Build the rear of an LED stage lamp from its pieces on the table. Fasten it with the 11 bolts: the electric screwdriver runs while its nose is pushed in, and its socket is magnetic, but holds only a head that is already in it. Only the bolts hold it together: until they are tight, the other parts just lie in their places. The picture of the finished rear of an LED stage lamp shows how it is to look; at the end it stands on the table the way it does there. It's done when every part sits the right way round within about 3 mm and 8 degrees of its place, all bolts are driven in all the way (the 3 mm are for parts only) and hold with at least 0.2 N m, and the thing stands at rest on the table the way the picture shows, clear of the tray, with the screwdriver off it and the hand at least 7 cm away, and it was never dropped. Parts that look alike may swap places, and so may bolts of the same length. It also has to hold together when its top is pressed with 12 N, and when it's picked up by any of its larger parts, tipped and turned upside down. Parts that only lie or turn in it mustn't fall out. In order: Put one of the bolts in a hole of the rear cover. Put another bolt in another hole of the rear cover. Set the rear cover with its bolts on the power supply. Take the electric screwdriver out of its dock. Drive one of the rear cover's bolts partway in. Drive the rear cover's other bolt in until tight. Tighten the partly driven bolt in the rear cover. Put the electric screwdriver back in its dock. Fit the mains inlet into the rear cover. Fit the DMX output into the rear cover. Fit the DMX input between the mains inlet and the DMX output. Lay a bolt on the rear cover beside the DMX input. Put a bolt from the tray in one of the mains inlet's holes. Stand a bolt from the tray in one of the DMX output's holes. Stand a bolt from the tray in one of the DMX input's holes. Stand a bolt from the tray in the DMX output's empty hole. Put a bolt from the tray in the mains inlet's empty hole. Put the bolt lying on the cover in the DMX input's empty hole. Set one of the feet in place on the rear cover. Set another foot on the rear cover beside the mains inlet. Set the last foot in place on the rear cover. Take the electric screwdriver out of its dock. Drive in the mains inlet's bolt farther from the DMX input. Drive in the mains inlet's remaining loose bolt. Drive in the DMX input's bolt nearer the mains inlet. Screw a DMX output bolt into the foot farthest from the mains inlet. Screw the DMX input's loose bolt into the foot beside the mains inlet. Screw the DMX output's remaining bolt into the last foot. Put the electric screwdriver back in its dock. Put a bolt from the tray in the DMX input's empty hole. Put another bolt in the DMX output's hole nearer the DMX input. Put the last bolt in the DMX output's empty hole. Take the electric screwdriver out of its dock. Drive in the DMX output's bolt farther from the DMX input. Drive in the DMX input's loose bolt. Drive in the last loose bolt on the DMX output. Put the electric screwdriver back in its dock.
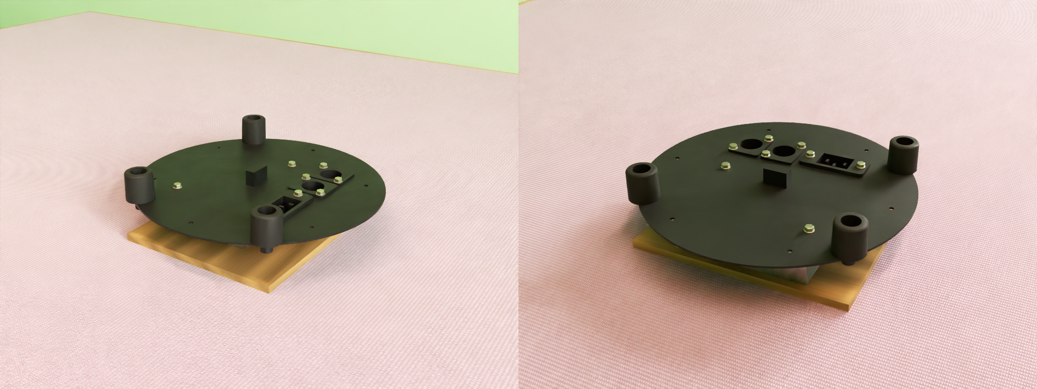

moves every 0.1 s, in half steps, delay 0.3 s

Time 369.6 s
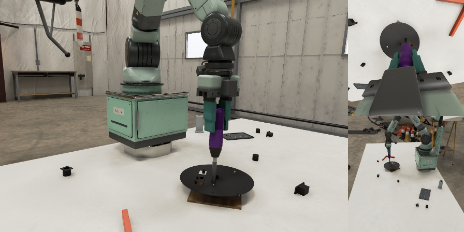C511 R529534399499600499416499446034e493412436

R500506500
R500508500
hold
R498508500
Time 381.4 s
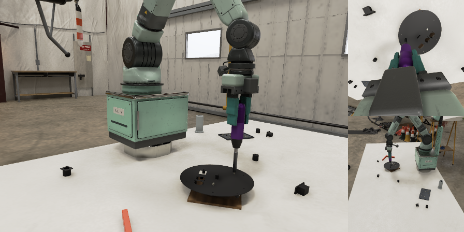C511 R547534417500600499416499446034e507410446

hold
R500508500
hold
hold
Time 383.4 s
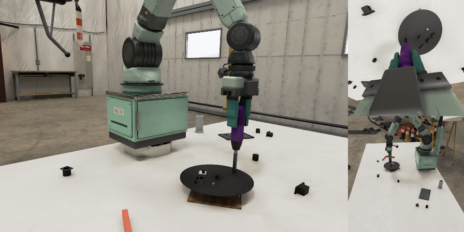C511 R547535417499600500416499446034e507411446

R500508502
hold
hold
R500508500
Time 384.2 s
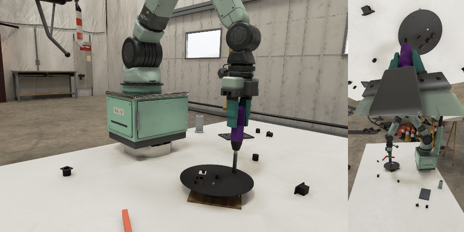C511 R547536417499600499416499446034e509411448

R500508500
hold
R500508502
hold
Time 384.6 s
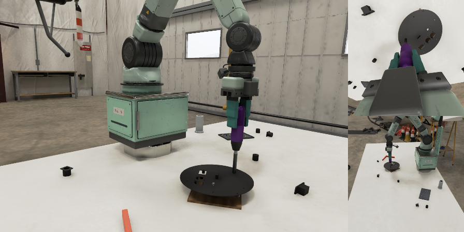C511 R547536417499600499416499446034e509411448

R500508500
R500508500
hold
hold
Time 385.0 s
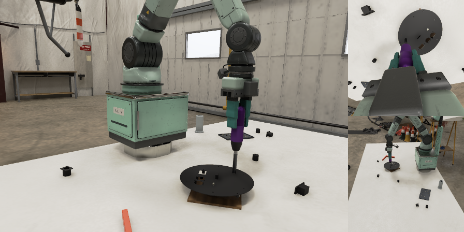C511 R547536417499600499416499446034e510411448

hold
R500510500
hold
R500508502
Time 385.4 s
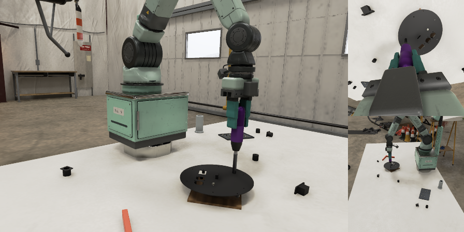C511 R547536417499600499416499446034e510411447

hold
hold
hold
R500508500
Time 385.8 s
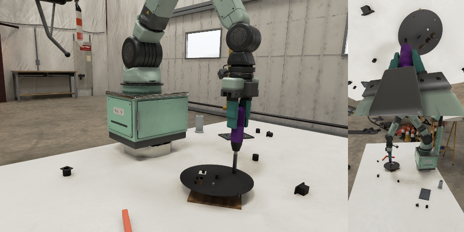C511 R547536418499600499416499446034e510411448

hold
hold
hold
hold
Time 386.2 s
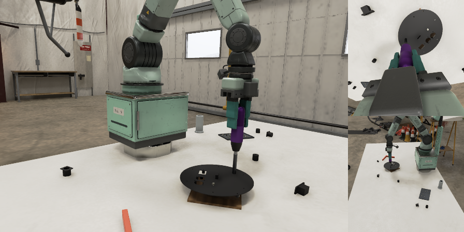C511 R547536417499600499416499446034e510411447

R500510502
hold
R500508500
hold
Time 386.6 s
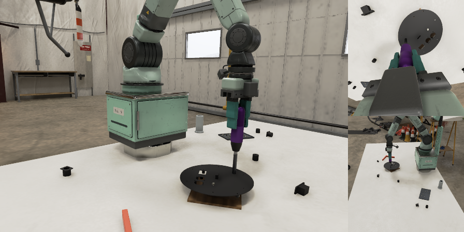C511 R547536417499600499416499446034e510411447

hold
hold
hold
hold
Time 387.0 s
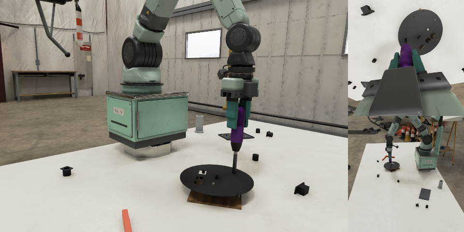C511 R547536417499600500416499446034e510411447

Re521504513
hold
R502508502
hold
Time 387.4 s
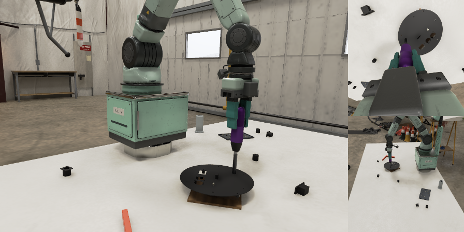C511 R547536417500600500416500446034e511411448

hold
hold
hold
hold
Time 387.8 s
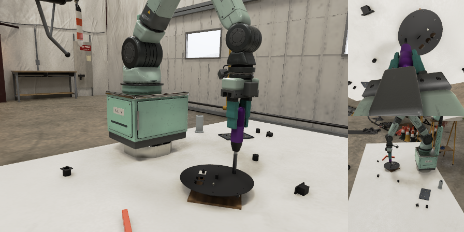C511 R547536417499600499416499446034e512411450

hold
hold
hold
hold
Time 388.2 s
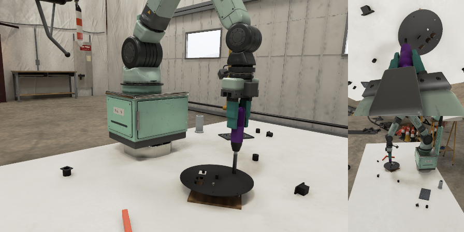C511 R547536417499600499416499446034e512411450

hold
hold
hold
hold
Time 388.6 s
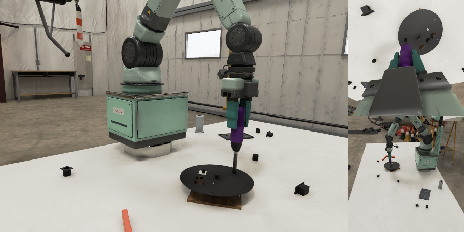C511 R547536417499600499416499446034e512411450

hold
hold
hold
hold
